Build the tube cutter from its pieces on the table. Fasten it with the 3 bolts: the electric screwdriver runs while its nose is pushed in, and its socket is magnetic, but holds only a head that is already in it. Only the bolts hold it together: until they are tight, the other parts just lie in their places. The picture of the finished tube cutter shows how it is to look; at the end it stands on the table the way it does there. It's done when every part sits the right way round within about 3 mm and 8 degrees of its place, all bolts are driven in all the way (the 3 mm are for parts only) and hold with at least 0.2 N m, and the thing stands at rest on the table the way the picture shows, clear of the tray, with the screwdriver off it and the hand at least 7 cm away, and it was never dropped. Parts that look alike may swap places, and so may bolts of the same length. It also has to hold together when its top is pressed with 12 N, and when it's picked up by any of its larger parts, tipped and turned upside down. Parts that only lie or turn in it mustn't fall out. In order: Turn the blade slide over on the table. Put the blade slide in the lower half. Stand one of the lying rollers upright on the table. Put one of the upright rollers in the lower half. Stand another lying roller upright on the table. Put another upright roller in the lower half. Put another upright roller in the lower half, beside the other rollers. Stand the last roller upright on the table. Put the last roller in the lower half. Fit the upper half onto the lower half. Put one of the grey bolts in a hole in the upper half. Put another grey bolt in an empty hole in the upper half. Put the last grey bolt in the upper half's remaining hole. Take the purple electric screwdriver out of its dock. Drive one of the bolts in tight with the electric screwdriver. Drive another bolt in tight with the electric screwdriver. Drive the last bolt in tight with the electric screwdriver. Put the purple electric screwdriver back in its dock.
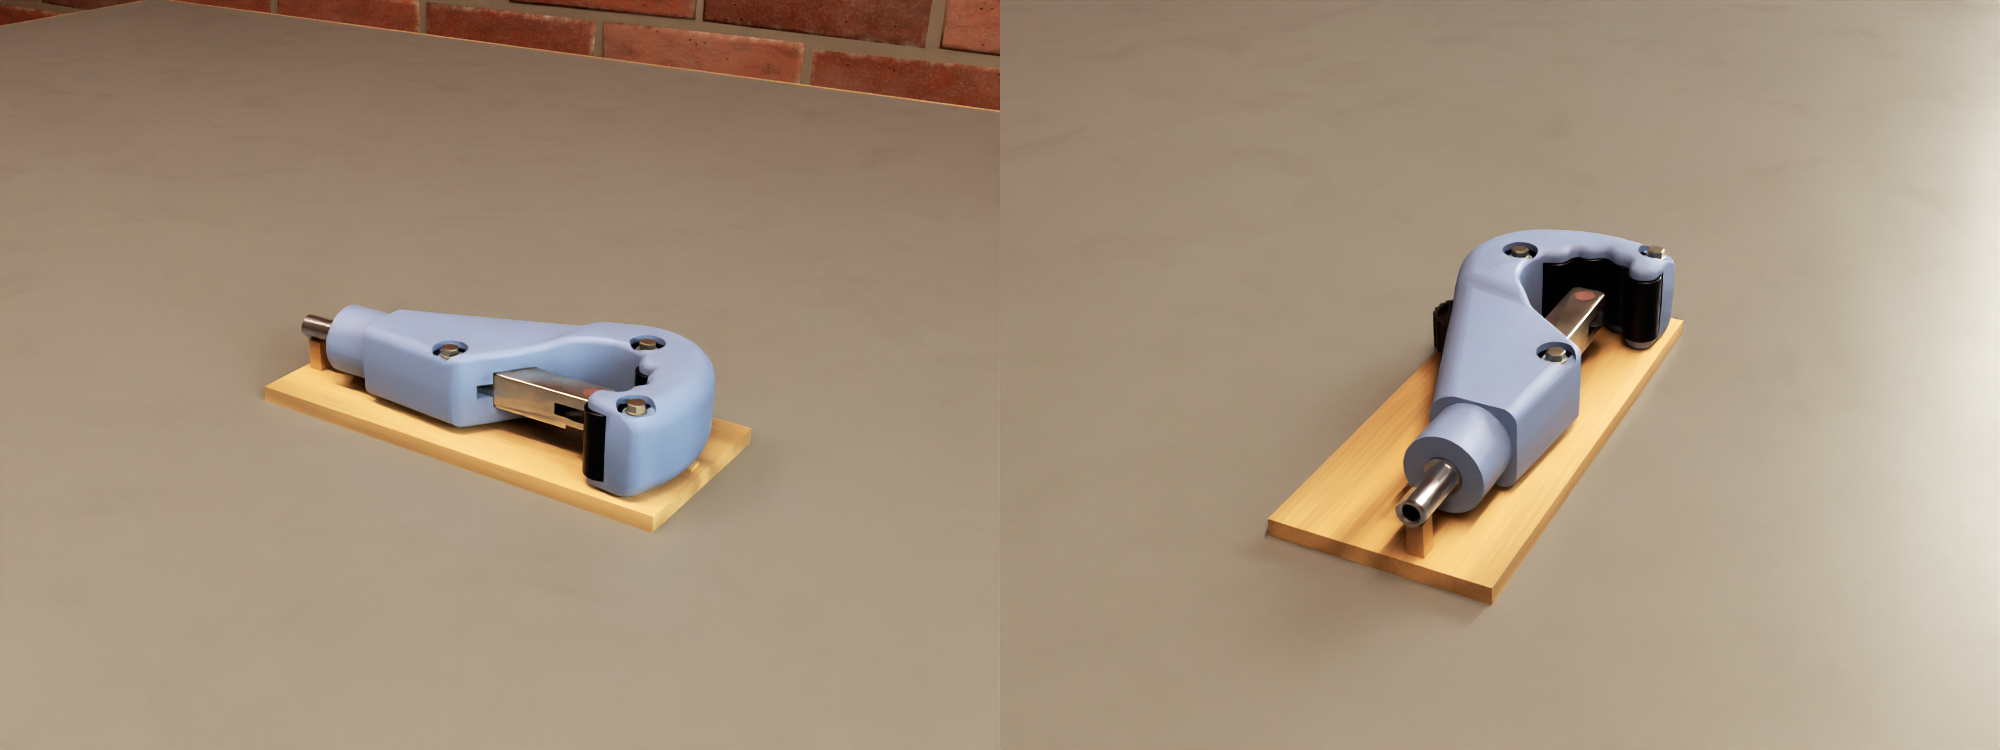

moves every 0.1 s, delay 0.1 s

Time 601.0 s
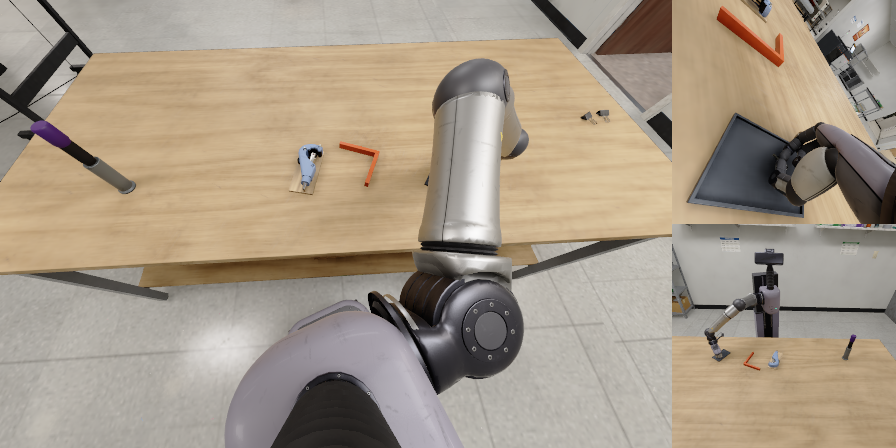C564 R582642363503600497441505581000t515534589i516545590m506537557r492534550e544552321 E476564

Ri500498500
hold
Rt500503499i500497500m500500499r500501499
Rt500504498i500497499m500500498r500501498
R500501499t500505498i500496499
Ri501496498m500500498r500501498
Rm500501498
hold
Rr500500499
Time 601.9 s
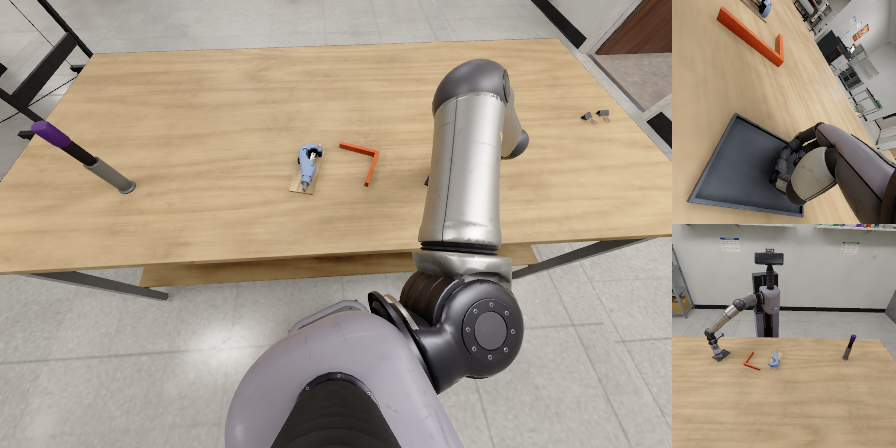C564 R582642363503600497441504581000t515534589i516545590m506538553r492536547e544552321 E476564

hold
hold
Rm500500499
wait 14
Rt501505497
hold
R499500499t500504498i500497499
R499499499t500503499i500498500
R499497500t500502499m500500501
R499494500i500499500m500499502r500500501
R499492500r500499502
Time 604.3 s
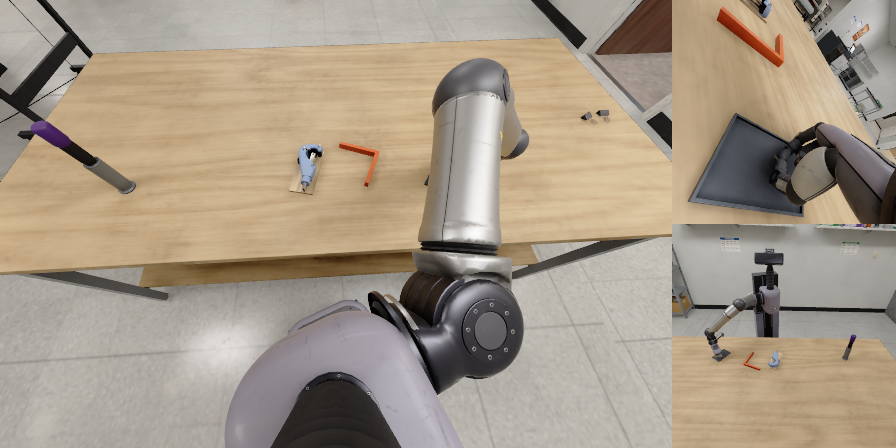C565 R582641362503600496441505581000t515534590i516545591m506538553r492536547e544551321 E476564

R499491499t500501499m500499502
R499492499m500500502r500499502
R500493499m499500502r500500502
R500494499m499500502r500500502
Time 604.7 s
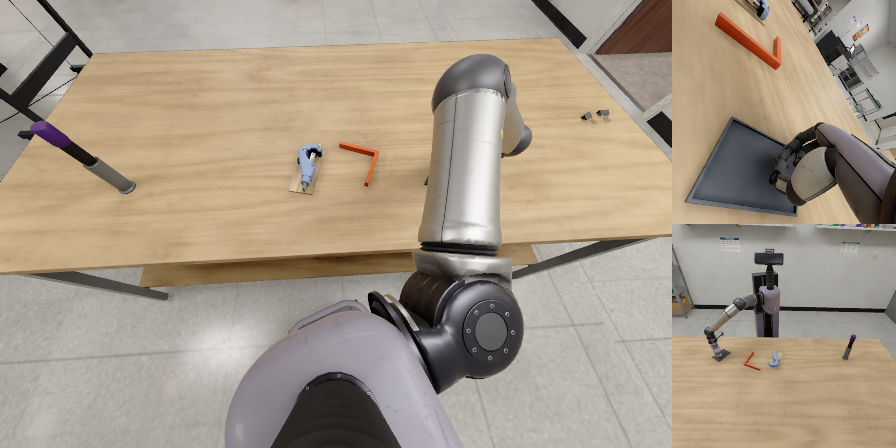C565 R582639362503600497441505581000t515534590i516545591m506537555r492535549e543549320 E476564

hold
Rm500500502
hold
hold
hold
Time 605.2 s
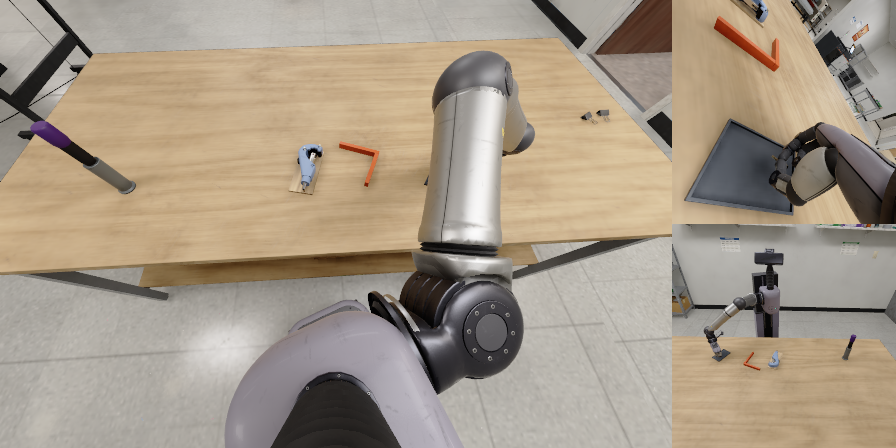C565 R582638362503600497441505581000t515534589i516545591m505537558r492534552e543549320 E476564

Rr500499501
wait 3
Rt500501500
hold
hold
R499498499
R497497499
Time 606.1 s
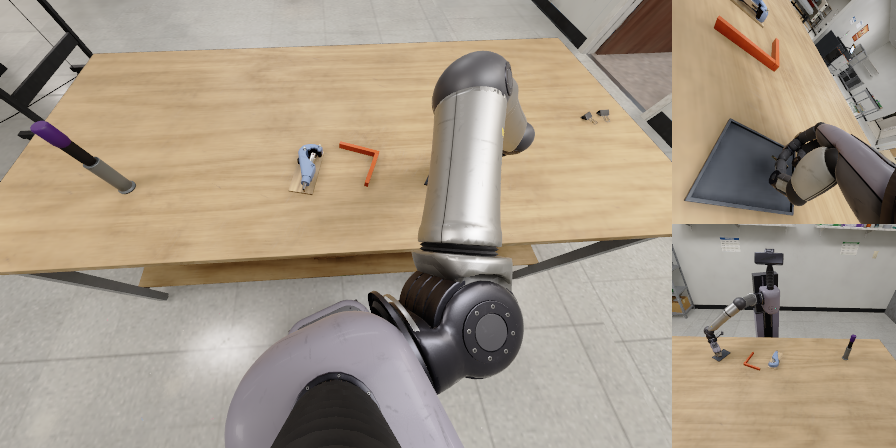C565 R582638362503600496441505581000t515534590i516545591m505537558r492534552e543549320 E476564

R493495499501497499500
R488494499502495498500
R481493499502491498500
R475494499503488498500
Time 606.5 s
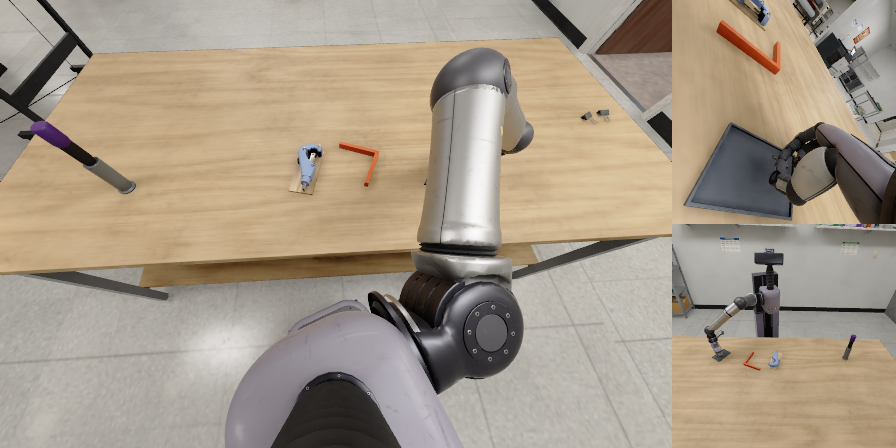C565 R579636362504600498438504579000t515534590i516545591m505537558r492534552e540547320 E476564

R471495499503485497500
R469496499504484497500
R468496499504483497500
R468495499504483497500
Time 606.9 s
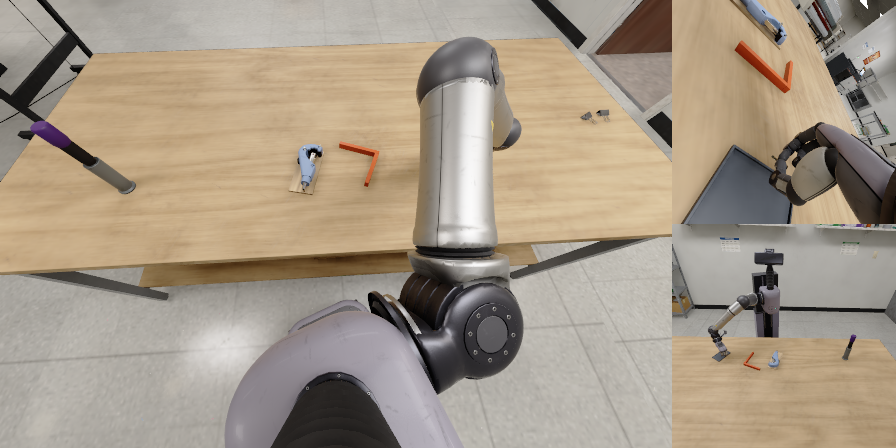C565 R568635362508600504424503565000t515534590i516545591m505537558r492534552e534544319 E476564

R468496499504484498500
R469496499504485498500
R470497498504485498500
R470496498504484498500
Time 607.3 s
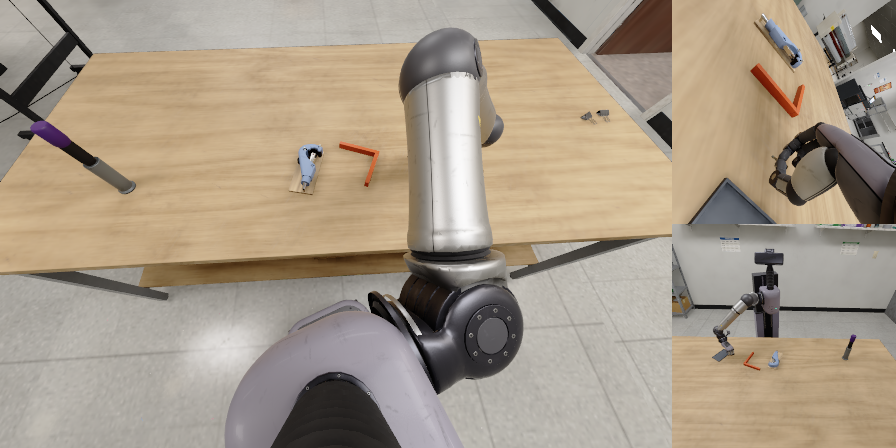C565 R558633363509599511413503549000t515534590i516545591m505537558r492534552e527542318 E476564

R469497498504483498500
R468497498505483499500
R468497498505483499500
R468496498505484499500
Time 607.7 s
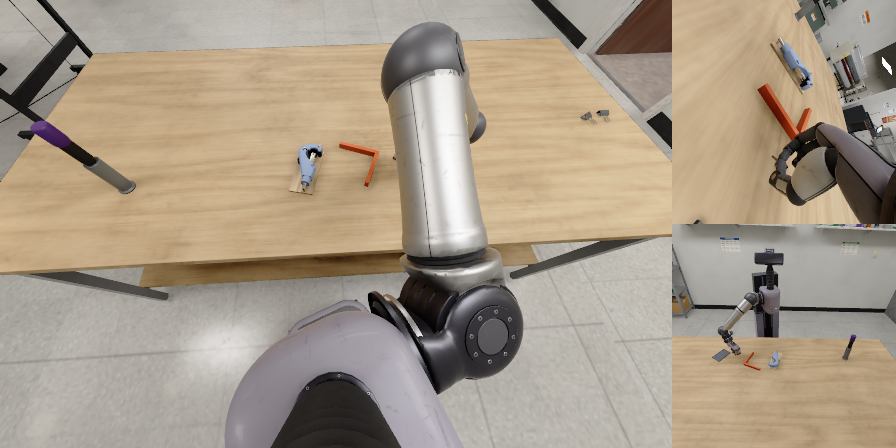C565 R548633362509598517406503533000t515534590i516545591m505537558r492534552e521540316 E476564

R469496498504484499500
R470497498504485500500
R471497499505484500500
R470497499505484500500
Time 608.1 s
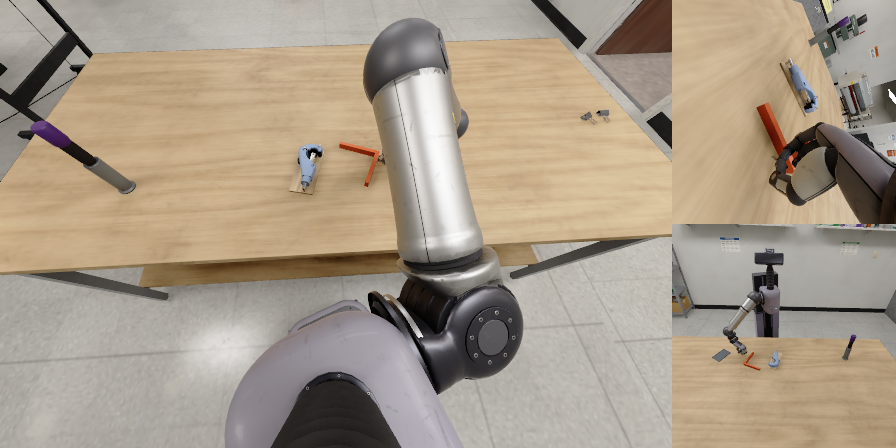C565 R537632362506597524401502514000t515534590i516545591m505537558r492534552e516539314 E476564

R469496499505484500500
R469496499505484501500
R470496499505484501500
R471497499505485501500
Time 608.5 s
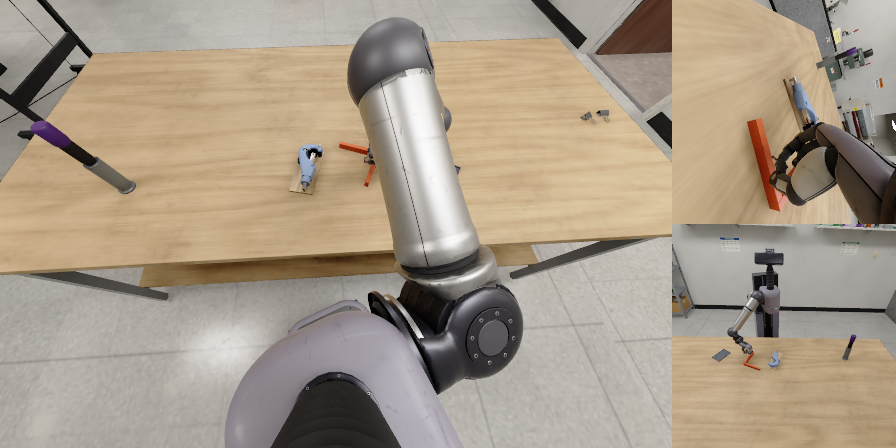C565 R525631363499595531400501492000t515534590i516545591m505537558r492534552e512538312 E476564

R471497499505485501500
R470497498505484501500
R470496498504483502500
R470496498504484502500
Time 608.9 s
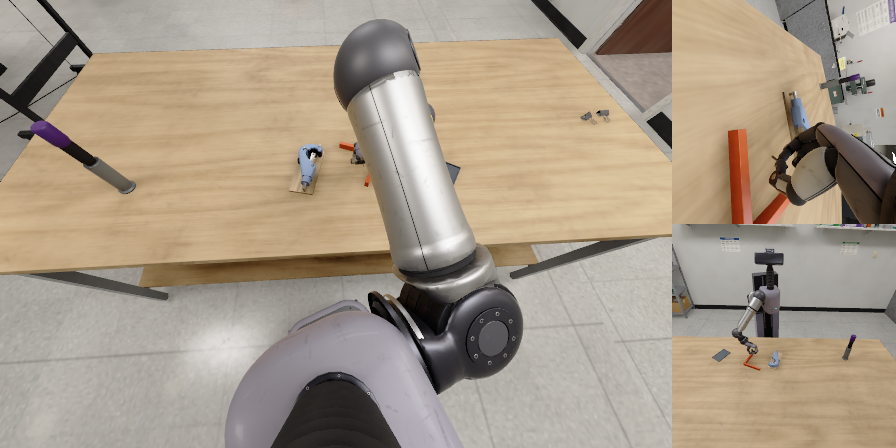C565 R514630363491593535404501473000t515534590i516545591m505537558r492534552e508538311 E476564

R470496498504484502500
R470496498505484502500
R471496499505484502500
R471496500504485503500
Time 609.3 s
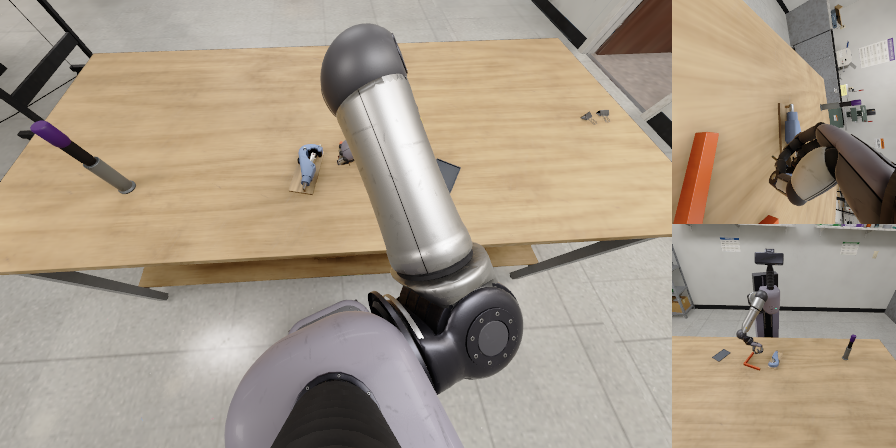C565 R504628362482591538411501455000t515534590i516545591m505537558r492534552e505539310 E476564

R471496500504485503500
R470496501504484503500
R469496500504483503500
R468497500504484504500
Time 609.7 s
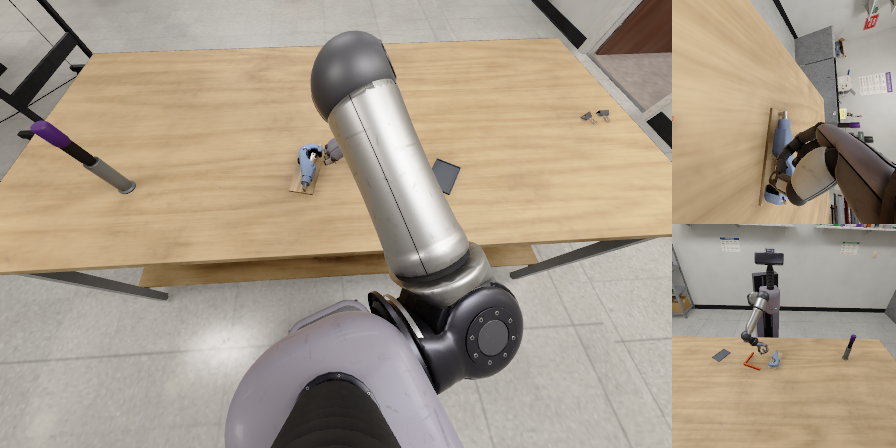C565 R494627363473589538419500441000t515534590i516545591m505537558r492534552e502540309 E476564

R470498500503484504500
R471499500503485504500
R476501499503487503500
R481502499502490502500
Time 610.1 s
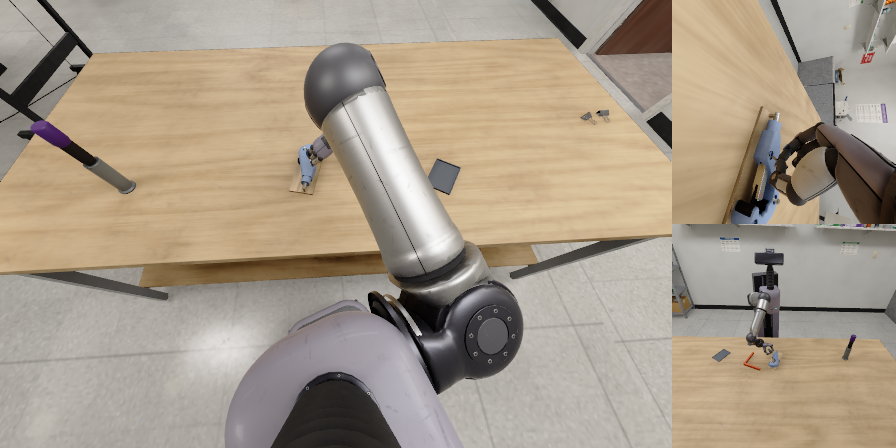C565 R483627363462586535432499426000t515534590i516545591m505537558r492534552e501543310 E476564

R488503499501494502500
R494503499501497501500
R498502499
hold
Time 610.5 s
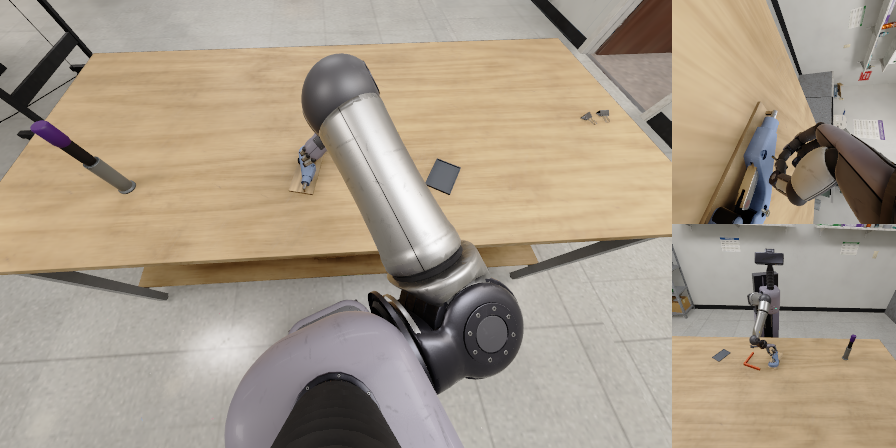C565 R479628363457584533438499421000t515534590i516545591m505537558r492534552e500545310 E476564

hold
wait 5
Rt501501499
hold
hold
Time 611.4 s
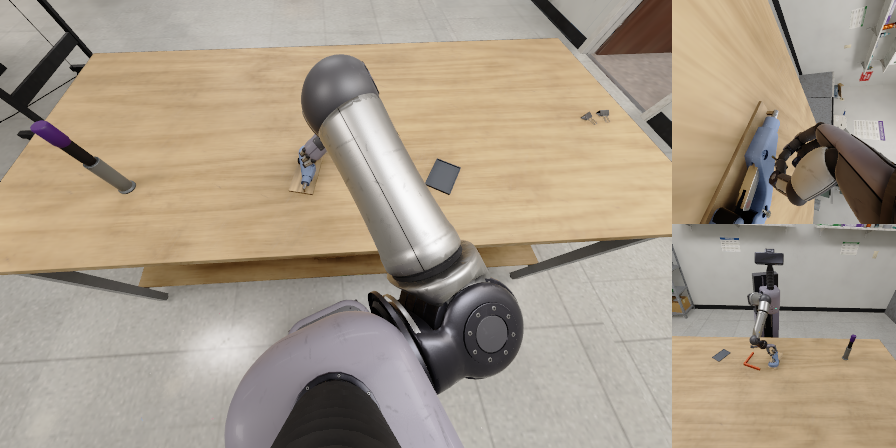C565 R479628363458584533438499422000t515534590i516545591m505537558r492534552e500545310 E476564

hold
hold
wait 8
Rt499501500
hold
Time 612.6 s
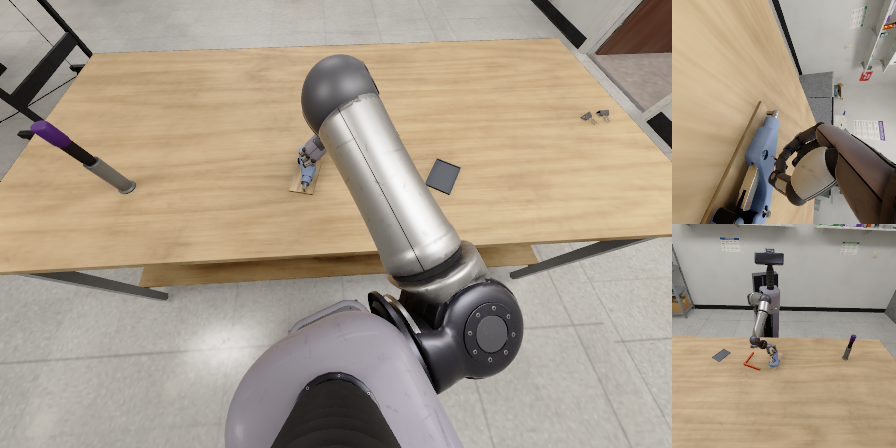C565 R479628363458584533438499422000t515534590i516545591m505537558r492534552e500545310 E476564

hold
Rt500501499
hold
hold
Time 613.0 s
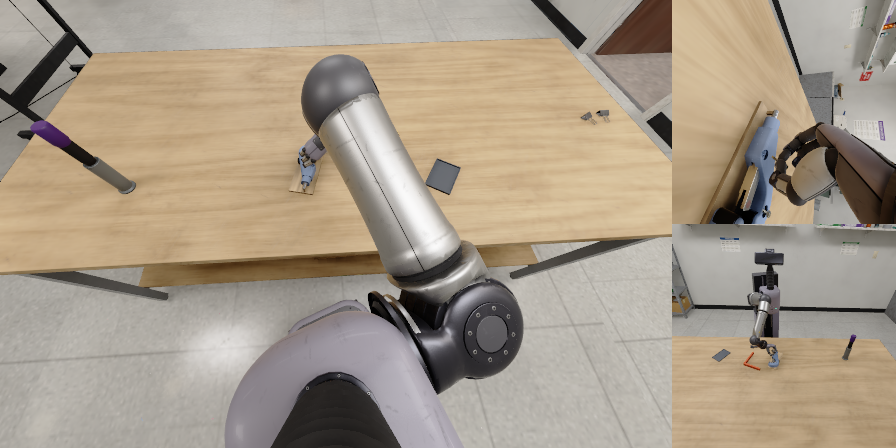C565 R479628363458584533438499422000t515534590i516545591m505537558r492534552e500545310 E476564

hold
hold
hold
hold
hold
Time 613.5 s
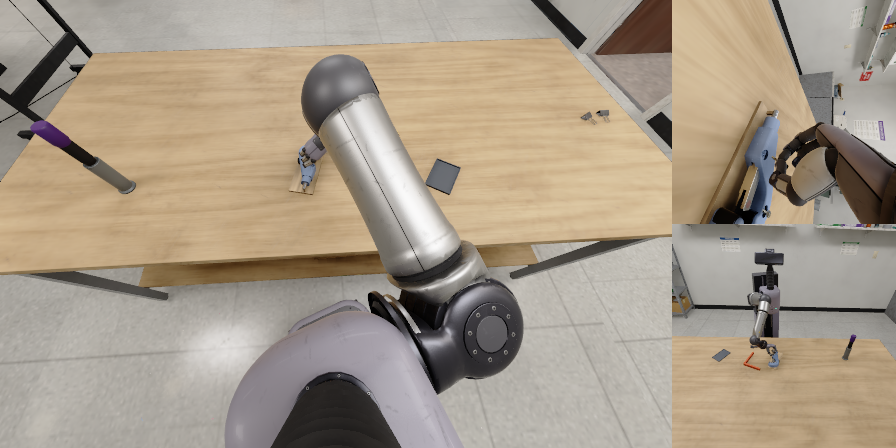C565 R479628363458584533438499422000t515534590i516545591m505537558r492534552e500545310 E476564

hold
hold
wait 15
Rt501501500
hold
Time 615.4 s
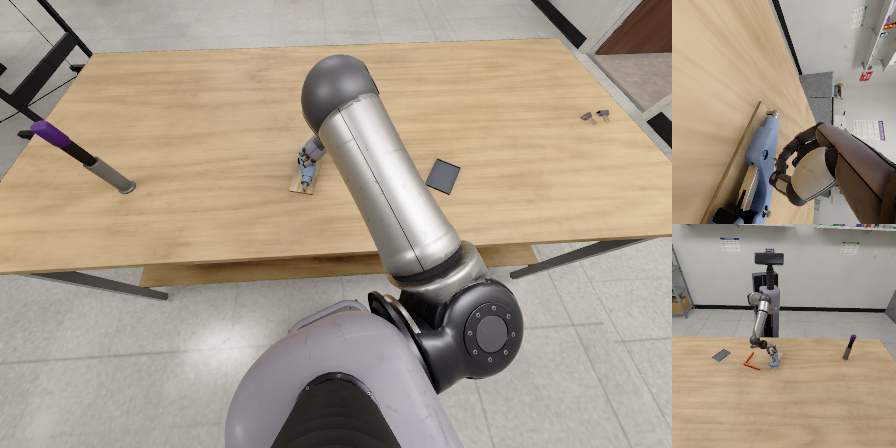C565 R479628363458584533438499422000t515534590i516545591m505537558r492534552e500545310 E476564

hold
hold
hold
hold
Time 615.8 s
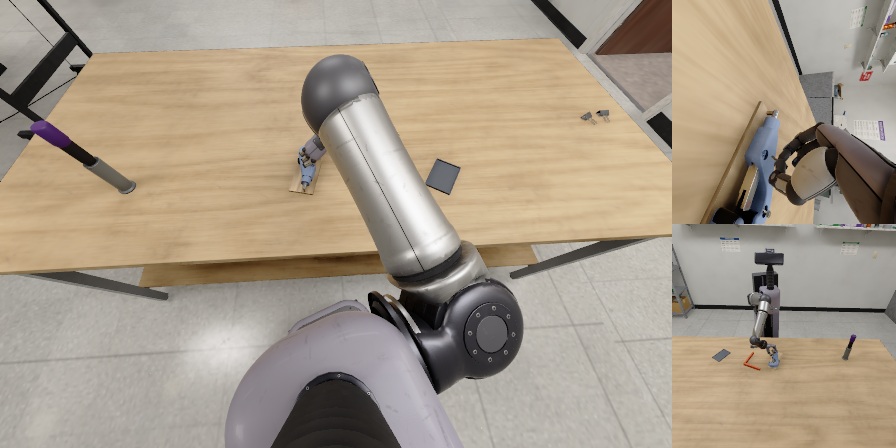C565 R479628363458584533438499422000t515534590i516545591m505537558r492534552e500545310 E476564

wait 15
Rt499501499
hold
hold
Rt500501500
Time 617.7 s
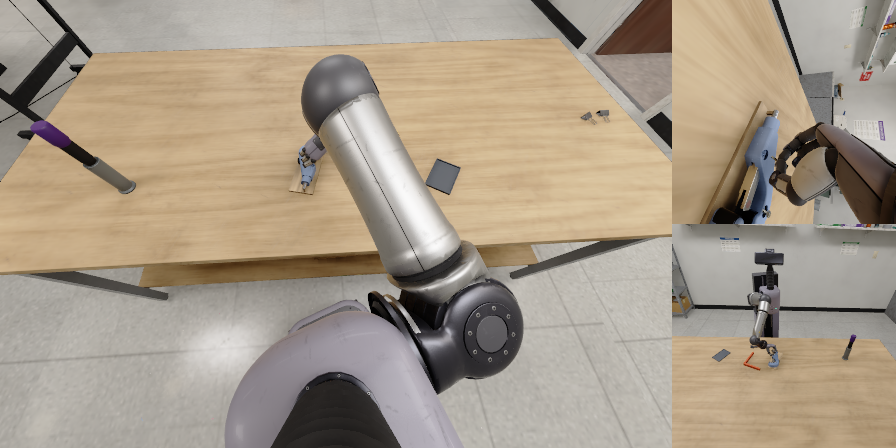C565 R479628363458584533438499422000t514534590i516545591m505537558r492534552e500545310 E476564

hold
hold
hold
hold
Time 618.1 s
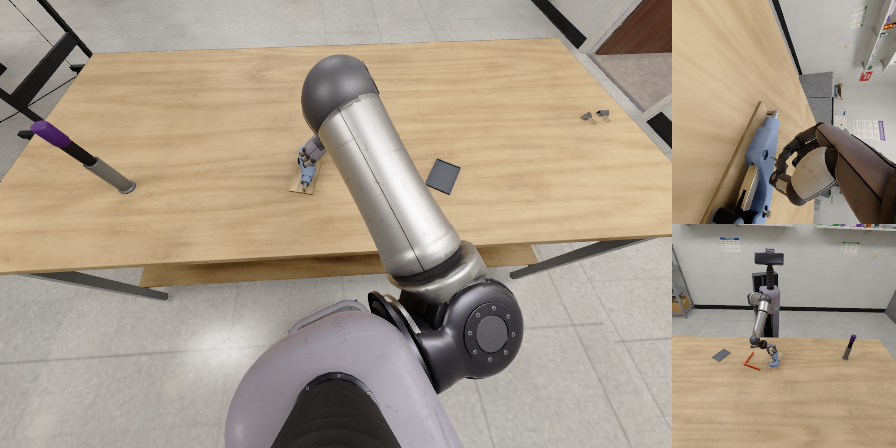C565 R479628363458584533438499422000t515534590i516545591m505537558r492534552e500545310 E476564

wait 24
Rt501501499
hold
hold
hold
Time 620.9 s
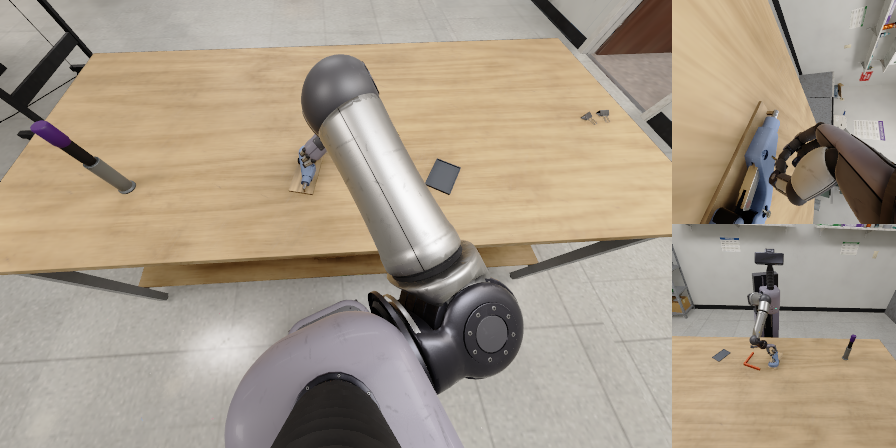C565 R479628363458584533438499422000t515534590i516545591m505537558r492534552e500545310 E476564

hold
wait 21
Ri500498499
hold
hold
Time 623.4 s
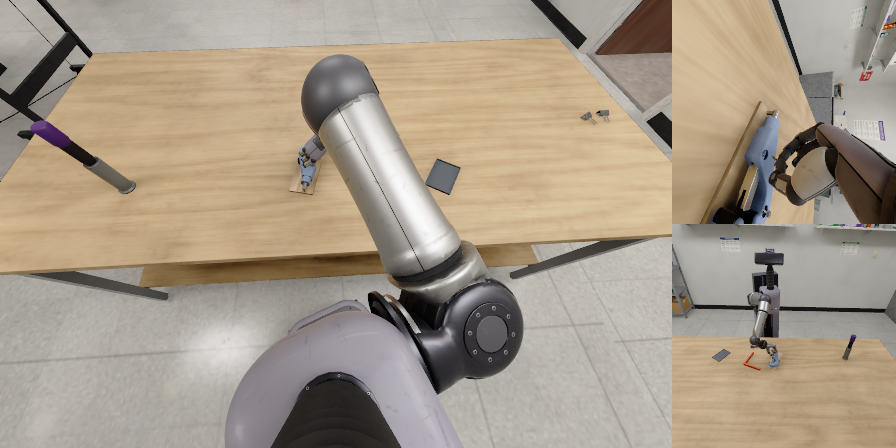C565 R479628363458584533438499422000t515534590i516545591m505537558r492534552e500545310 E476564

hold
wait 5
Rt499501499
hold
hold
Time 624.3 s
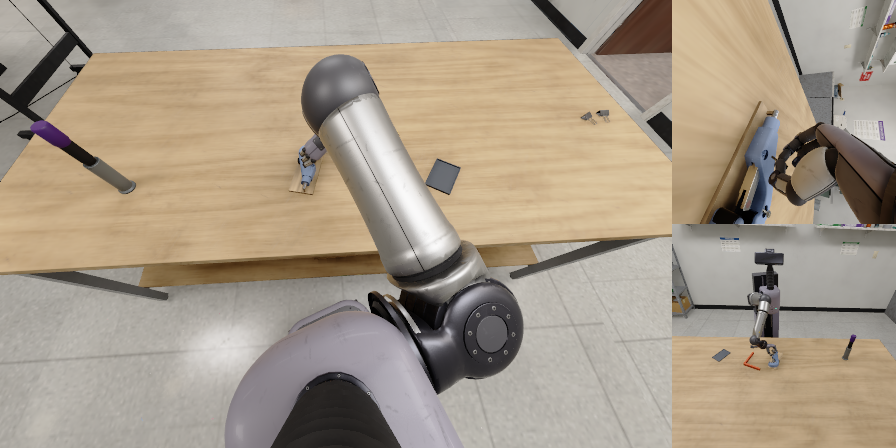C565 R479628363458584533438499422000t515534590i516545591m505537558r492534552e500545310 E476564

Rt500501500
hold
hold
hold
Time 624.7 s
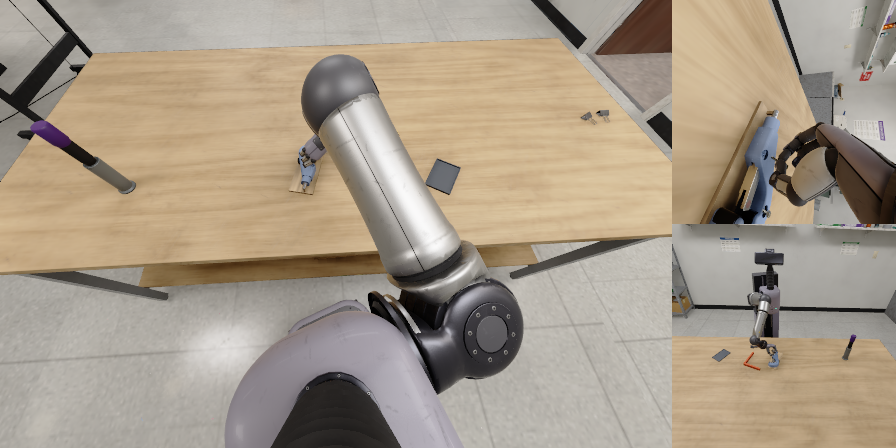C565 R479628363458584533438499422000t514534590i516545591m505537558r492534552e500545310 E476564

hold
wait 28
Ri500499500
hold
Rt501502499
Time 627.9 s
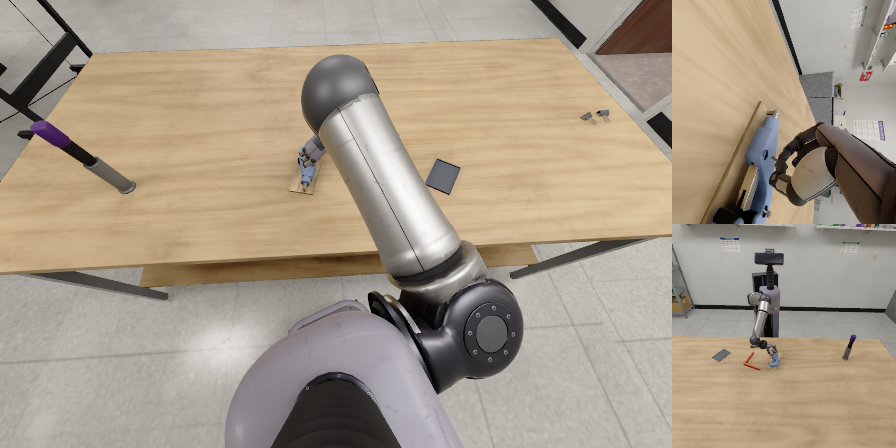C565 R479628363458584533438499422000t514534590i516545591m505537558r492534552e500545310 E476564

hold
hold
hold
hold
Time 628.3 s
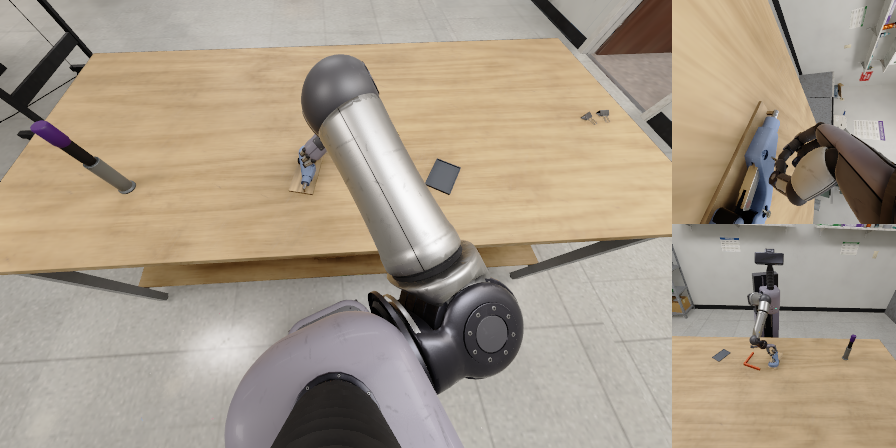C565 R479628363458584533438499422000t515534590i516545591m505537558r492534552e500545310 E476564

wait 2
R500500499
R500501498
R501503497500499500500
R502503496
R502503497500499499500i500498499
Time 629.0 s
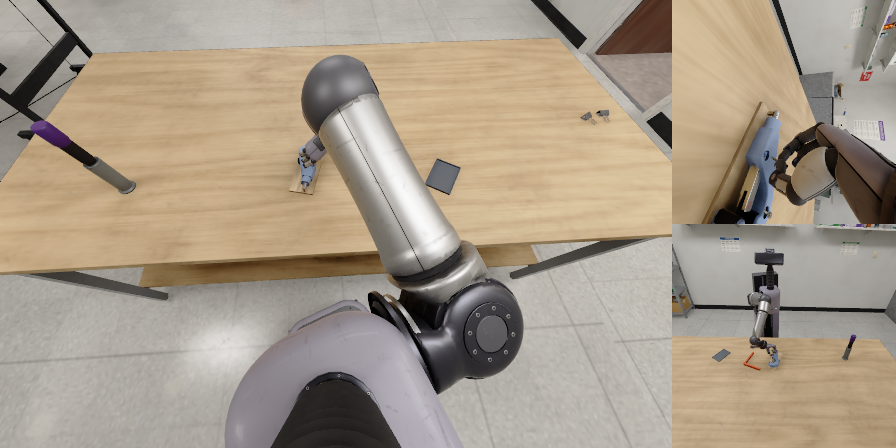C565 R479629362457584533439499421000t515534590i516545591m505537558r492534552e500545310 E476564

R501502498
R500502499t500501500
R499501500
R498501500
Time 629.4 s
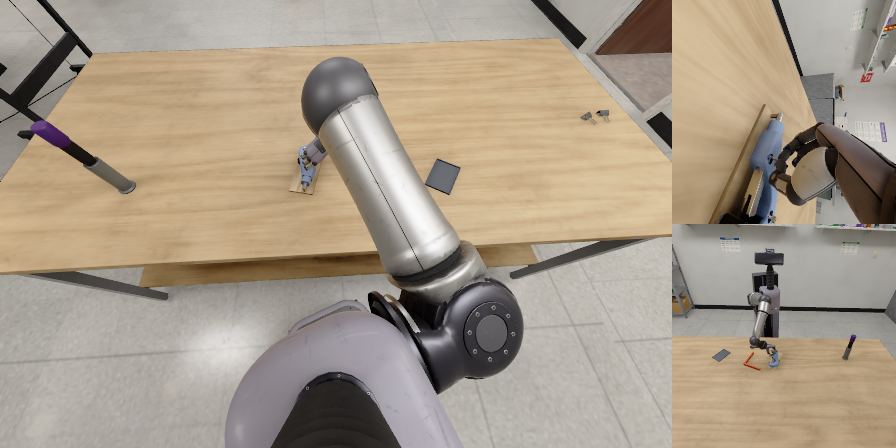C565 R480630362458585532439500421000t515534590i516545591m505537558r492534552e500546311 E476564

R498501500t500502499
R498501500
R498501499
hold
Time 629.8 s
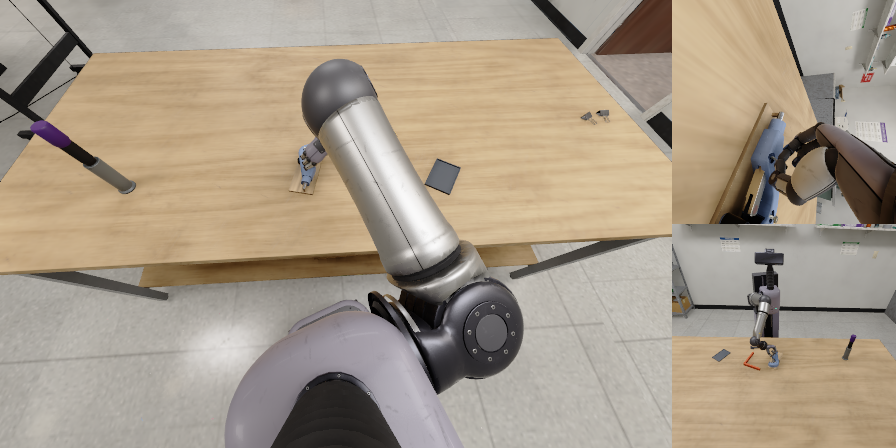C565 R479631362458585532439500421000t515534590i516545591m505537558r492534552e500547311 E476564

R498500498
R498500498
hold
hold
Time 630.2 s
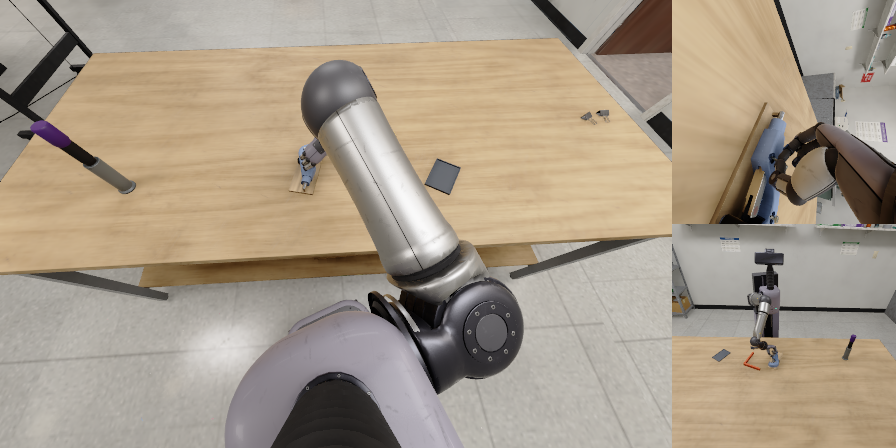C565 R479631362458585532439500421000t515534590i516545591m505537558r492534552e500547311 E476564

hold
R500500500
R501500501
hold
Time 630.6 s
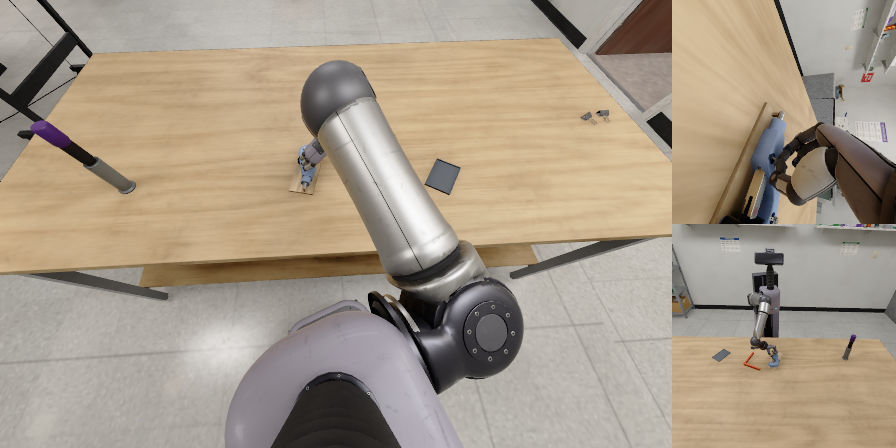C565 R479631362458585532439500421000t515534590i516545591m505537558r492534552e500547311 E476564

hold
R500499499
R499499498
R499499498501500502500
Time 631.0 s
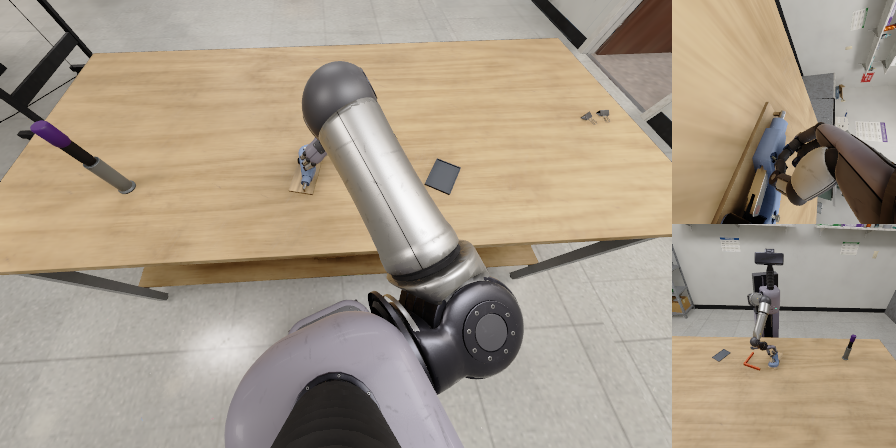C565 R479631362458585532439500421000t515534590i516545591m505537558r492534552e500547311 E476564

R499499498503500503500
R501499498504500505500
R501499498506500507500
R501499498507500509500
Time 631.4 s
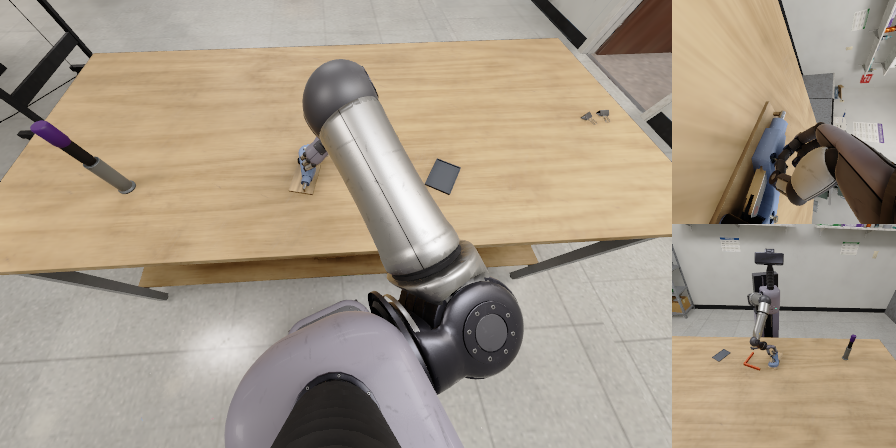C565 R479631362453581536439500421000t515534590i516545591m505537558r492534552e501546311 E476564

R502499497507500509500
R501499497508500510500
R501499497508500510500
R501499498508500510500
